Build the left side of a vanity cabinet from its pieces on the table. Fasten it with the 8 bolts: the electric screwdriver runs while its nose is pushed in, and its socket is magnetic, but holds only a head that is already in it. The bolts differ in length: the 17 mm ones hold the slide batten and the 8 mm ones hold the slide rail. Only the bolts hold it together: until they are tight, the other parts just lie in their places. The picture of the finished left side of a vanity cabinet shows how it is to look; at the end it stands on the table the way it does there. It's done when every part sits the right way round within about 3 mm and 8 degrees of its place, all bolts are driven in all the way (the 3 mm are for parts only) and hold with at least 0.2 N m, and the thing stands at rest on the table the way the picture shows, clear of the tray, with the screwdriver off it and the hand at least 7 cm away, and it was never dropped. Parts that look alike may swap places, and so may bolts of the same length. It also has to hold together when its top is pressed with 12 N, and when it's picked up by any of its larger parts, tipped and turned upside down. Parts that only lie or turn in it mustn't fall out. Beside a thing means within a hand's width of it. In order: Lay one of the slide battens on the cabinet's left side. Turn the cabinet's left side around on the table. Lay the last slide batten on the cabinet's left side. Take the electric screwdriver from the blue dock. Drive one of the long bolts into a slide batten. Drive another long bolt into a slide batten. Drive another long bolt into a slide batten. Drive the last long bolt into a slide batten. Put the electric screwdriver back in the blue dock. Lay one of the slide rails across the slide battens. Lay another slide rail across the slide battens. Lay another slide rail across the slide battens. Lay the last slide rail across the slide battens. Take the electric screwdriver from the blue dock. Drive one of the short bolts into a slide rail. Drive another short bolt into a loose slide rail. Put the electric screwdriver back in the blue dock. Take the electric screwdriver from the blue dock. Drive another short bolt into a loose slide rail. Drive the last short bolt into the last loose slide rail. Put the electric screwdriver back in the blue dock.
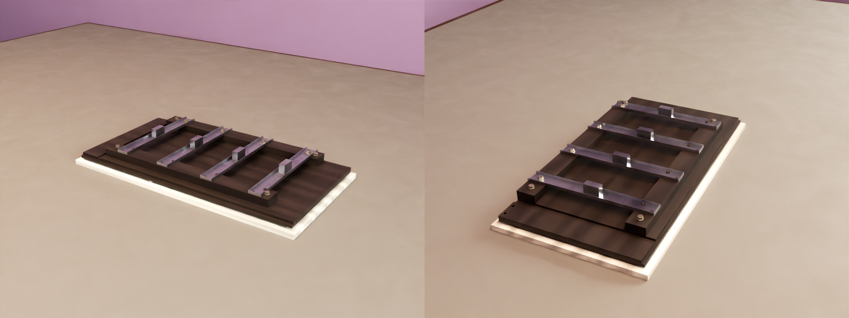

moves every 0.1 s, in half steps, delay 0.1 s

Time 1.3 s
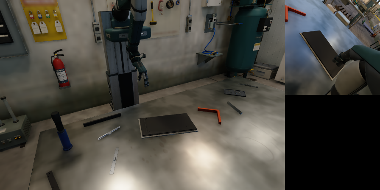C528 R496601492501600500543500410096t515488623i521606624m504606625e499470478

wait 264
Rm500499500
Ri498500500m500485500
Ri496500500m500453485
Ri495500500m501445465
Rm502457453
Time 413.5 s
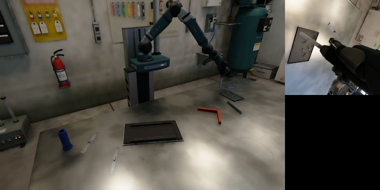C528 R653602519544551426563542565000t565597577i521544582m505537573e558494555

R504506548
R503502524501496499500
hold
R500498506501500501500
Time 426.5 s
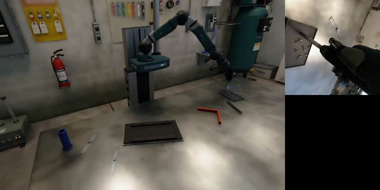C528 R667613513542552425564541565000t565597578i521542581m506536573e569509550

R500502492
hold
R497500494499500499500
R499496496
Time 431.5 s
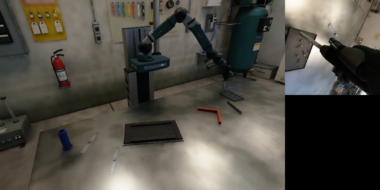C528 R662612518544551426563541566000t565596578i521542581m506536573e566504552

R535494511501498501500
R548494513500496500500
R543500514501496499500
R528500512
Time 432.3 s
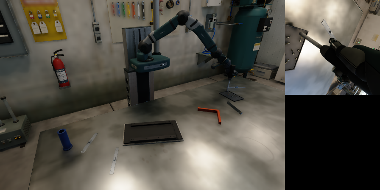C528 R672611520546551427562541567000t565596578i521542581m506536573e570509553

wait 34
R504498499
R520496492500500500500
R535498484
R536500483
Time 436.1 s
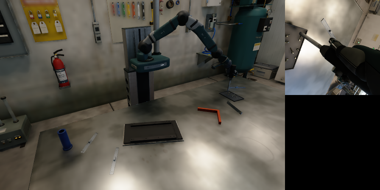C528 R675611519546551427562541567000t565596578i521542581m506536573e572511552

R527500485
R513502493
R504506499
R500508503503500500500
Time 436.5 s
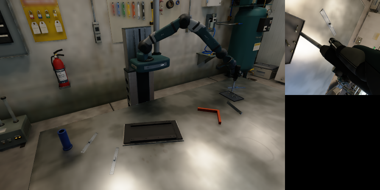C528 R679612516545551427562541567000t565596578i521542581m506536573e574515551

R499506501
R493502501500500500500
R487502498500500500500
R485500498
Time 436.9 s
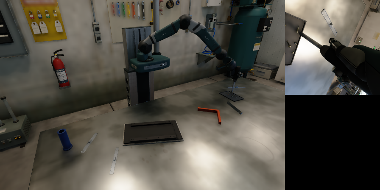C528 R678613516545551427562541567000t565596578i521542581m506536573e574515551

R483500499
R483500499501502501500
R486500500
R490500501
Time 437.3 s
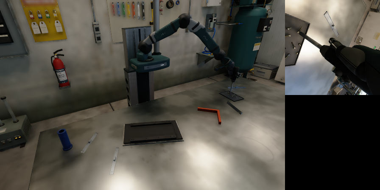C528 R675614515544551426563541566000t565596578i521542581m506536573e573513551

R493500501
R493500501
R494498500
R497494500
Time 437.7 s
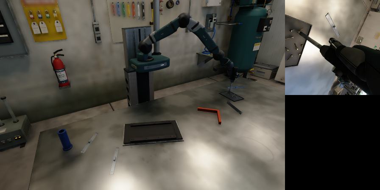C528 R674614515544551426563541566000t565596578i521542581m506536573e572512551

R499490501
R498480504
R494476508
R482484519501498499500
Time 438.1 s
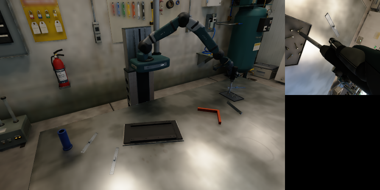C528 R673611515544551426563541566000t565596578i521542581m506536573e571510551

R469494529
R466500531501496501500
R472500526
R485500514
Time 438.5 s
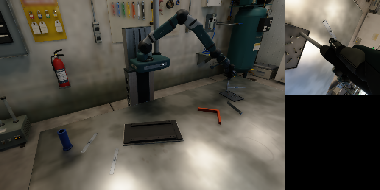C528 R668611521545551427562541567000t565596578i521542581m506536573e568506554

hold
R500498503
hold
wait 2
R499500501500500500500
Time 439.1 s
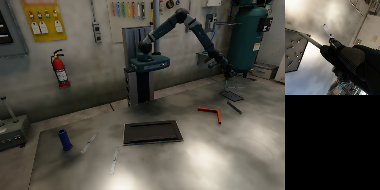C528 R667611522546551427561541567000t565596578i521542581m506536573e568505554

hold
hold
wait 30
R504498496
R516498482500502500500
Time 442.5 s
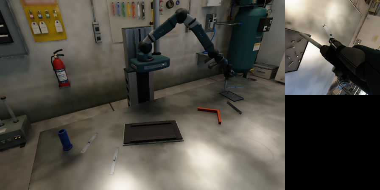C528 R667611521546551427562541567000t565596578i521542581m506536573e568506554

R522500474500504500500
R521502472
R513506482
R506508492501502501500
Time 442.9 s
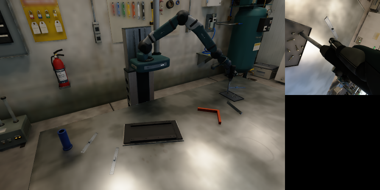C528 R671612516544551426563541566000t565596578i521542581m506536573e570509551

R501510499
R500508503501500499500
R501504507
R505502514500498500500
